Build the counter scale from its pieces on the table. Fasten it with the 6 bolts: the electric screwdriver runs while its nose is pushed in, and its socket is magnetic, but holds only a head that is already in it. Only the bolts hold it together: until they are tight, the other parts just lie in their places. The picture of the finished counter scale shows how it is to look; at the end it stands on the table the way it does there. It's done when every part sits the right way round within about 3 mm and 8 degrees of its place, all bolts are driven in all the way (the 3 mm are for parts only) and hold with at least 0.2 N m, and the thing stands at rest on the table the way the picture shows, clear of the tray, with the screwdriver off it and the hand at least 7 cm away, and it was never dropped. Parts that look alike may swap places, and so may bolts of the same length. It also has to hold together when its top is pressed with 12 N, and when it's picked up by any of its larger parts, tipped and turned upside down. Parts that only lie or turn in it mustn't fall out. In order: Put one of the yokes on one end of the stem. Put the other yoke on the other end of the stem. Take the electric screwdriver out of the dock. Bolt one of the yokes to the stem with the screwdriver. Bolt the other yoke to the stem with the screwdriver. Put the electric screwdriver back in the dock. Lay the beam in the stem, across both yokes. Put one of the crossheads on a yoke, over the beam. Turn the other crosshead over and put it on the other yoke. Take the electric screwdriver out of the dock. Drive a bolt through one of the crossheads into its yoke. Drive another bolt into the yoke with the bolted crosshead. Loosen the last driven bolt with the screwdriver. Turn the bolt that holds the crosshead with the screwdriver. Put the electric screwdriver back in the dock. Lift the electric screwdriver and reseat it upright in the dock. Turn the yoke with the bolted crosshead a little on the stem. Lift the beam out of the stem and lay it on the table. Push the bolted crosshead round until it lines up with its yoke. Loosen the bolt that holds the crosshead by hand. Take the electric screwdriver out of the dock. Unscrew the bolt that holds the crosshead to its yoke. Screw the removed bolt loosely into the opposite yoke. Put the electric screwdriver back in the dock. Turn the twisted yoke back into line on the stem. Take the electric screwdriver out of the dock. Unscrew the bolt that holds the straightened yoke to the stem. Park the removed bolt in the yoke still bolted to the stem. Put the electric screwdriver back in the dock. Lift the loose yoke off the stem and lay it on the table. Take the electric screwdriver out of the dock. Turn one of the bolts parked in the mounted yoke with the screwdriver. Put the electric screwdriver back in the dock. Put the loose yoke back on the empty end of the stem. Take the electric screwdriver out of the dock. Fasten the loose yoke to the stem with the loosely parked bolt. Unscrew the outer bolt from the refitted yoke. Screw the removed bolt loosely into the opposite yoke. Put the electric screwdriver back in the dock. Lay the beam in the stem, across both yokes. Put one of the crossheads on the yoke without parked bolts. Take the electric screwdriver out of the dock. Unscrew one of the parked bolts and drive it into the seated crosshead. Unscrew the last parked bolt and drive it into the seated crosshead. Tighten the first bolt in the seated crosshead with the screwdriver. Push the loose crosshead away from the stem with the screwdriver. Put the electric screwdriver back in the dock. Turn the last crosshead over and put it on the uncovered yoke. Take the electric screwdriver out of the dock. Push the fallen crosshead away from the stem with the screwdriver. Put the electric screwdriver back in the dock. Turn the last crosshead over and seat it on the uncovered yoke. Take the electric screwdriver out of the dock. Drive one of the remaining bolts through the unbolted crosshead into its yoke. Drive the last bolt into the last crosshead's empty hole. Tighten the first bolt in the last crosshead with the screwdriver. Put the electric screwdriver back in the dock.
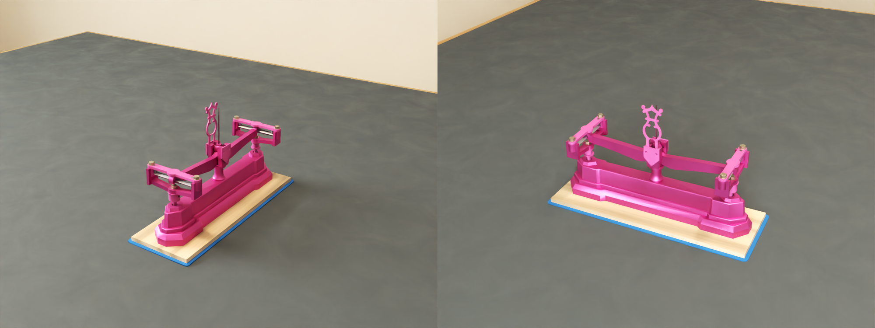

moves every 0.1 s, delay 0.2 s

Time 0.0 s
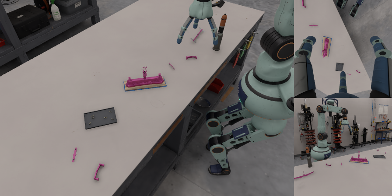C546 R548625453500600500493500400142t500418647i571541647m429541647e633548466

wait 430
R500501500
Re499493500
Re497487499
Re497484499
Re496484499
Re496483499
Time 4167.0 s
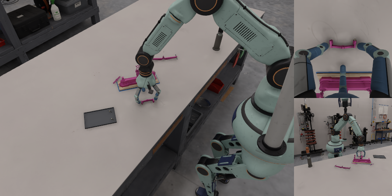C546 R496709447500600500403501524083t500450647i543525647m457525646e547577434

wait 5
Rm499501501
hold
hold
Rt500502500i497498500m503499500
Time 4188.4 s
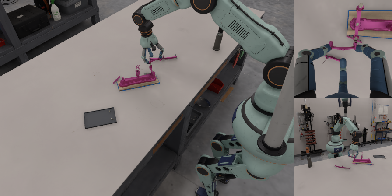C546 R504689504521598503404520519050t500459646i535521647m485509641e553587456

hold
hold
hold
hold
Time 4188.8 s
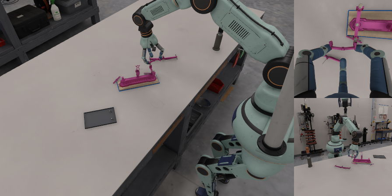C546 R505690503521598503404520519050t500459646i535521647m485509641e553587456

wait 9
R501500500
hold
R500500499
hold
Rt499518495
Rt499518495
hold
Rt499518496
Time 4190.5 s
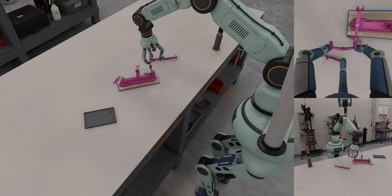C546 R505690503521598503404520519050t500459646i535521647m485509641e553587456

Rt499518496
Rt499518496
hold
hold
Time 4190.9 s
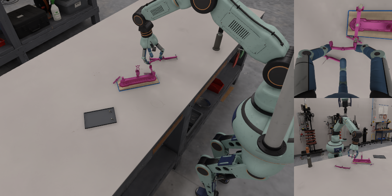C546 R505690503521598503404520519050t500459646i535521647m485509641e553587456

Rt499518495
Rt499518495
hold
Rt499518496
Rt499518496
Rt499518496
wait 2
Rt499518495
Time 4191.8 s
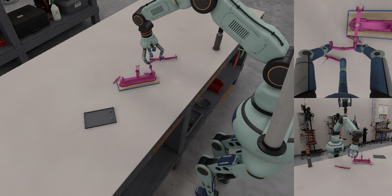C546 R505690503521598503404520519050t500459646i535521647m485509641e553587456

Rt499518495
hold
Rt499518496
Rt499518496
Rt499518496
hold
Rt499518495
Rt499518495
hold
Rt499518496
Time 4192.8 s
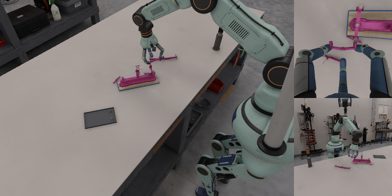C546 R505690503521598503404520519050t500459646i535521647m485509641e553587456

Rt499518496
Rt499518496
hold
Rt499518495
Rt499518495
hold
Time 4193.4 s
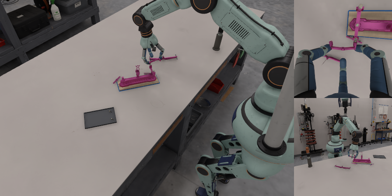C546 R505690503521598503404520519050t500459646i535521647m485509641e553587456

Rt499518496
Rt499518496
Rt499518496
hold
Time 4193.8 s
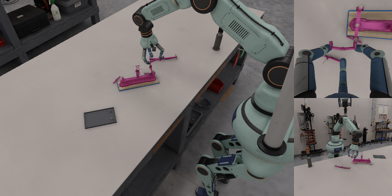C546 R505690503521598503404520519050t500459646i535521647m485509641e553587456

Rt499518495
Rt499518495
hold
Rt499518496
Rt499518496
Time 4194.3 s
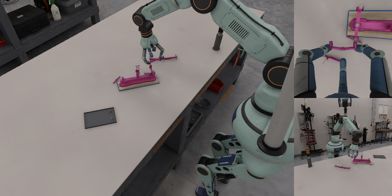C546 R505690503521598503404520519050t500459646i535521647m485509641e553587456

Rt499518496
hold
Rt499518495
Rt499518495
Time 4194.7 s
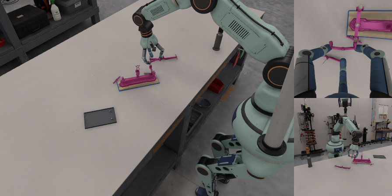C546 R505690503521598503404520519050t500459646i535521647m485509641e553587456

hold
Rt499518496
Rt499518496
Rt499518496
hold
Rt499518495
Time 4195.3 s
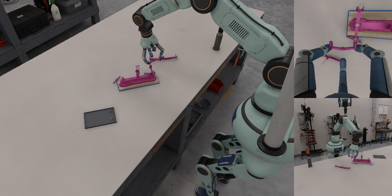C546 R505690503521598503404520519050t500459646i535521647m485509641e553587456

Rt499518495
hold
Rt499518496
Rt499518496
Rt499518496
hold
Rt499518495
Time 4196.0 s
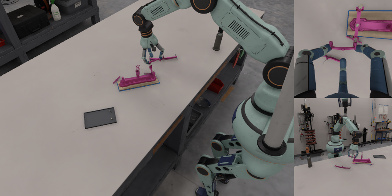C546 R505690503521598503404520519050t500459646i535521647m485509641e553587456

Rt499518495
hold
Rt499518496
R500501500t499518496
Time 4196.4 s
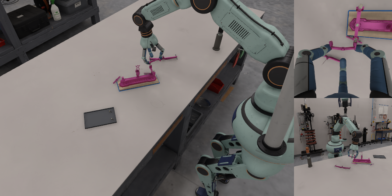C546 R505690503521598503404520519050t500459646i535521647m485509641e553587456

Rt499518496
hold
Rt499518495
Rt499518495
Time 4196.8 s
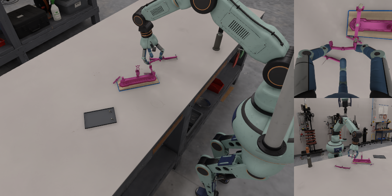C546 R505690503521598503404520519050t500459646i535521647m485509641e553587456

hold
Rt499518496
Rt499518496
hold
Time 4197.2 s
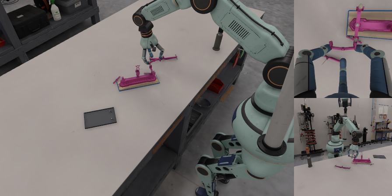C546 R505690503521598503404520519050t500459646i535521647m485509641e553587456

Rt499518495
Rt499518495
hold
Rt499518496
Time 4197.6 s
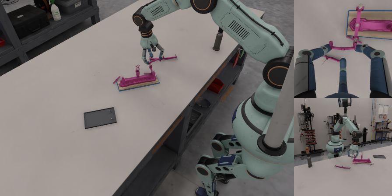C546 R505690503521598503404520519050t500459646i535521647m485509641e553587456

Rt499518496
hold
Rt499518495
Rt499518495
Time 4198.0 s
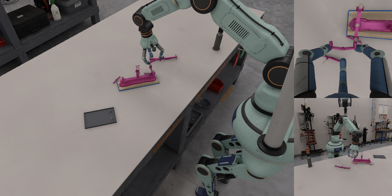C546 R505690503521598503404520519050t500458646i535521647m485509641e553587456

hold
Rt499518496
Rt499518496
hold
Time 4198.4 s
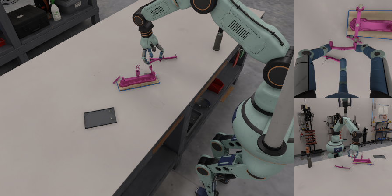C546 R505690503521598503404520519050t500459646i535521647m485509641e553587456

Rt499518495
Rt499518495
hold
hold
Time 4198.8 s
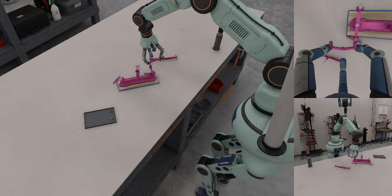C546 R505690503521598503404520519050t500459646i535521647m485509641e553587456

Rt499518496
Rt499518496
hold
Rt499518495
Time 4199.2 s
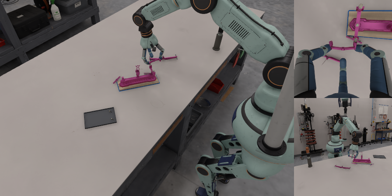C546 R505690503521598503404520519050t500459646i535521647m485509641e553587456

Rt499518495
hold
hold
Rt499518496
